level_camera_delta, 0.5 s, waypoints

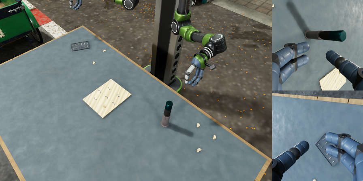R -484 739 1417, -51 78 -36, 36 58 73, 26, tips 0 -22 145, 12 21 147, -12 21 147. L 269 729 639, -37 78 -51, -75 -57 -33, 26, tips 0 22 145, 12 -21 146, -12 -21 146. Base. Camera 992, 0 78 63, 100 0 0

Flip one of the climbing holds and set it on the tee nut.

R508494490501500501501t500500500i500500500m500500500 L509507490501500501501t500500500i500500500m500500500 B499496500
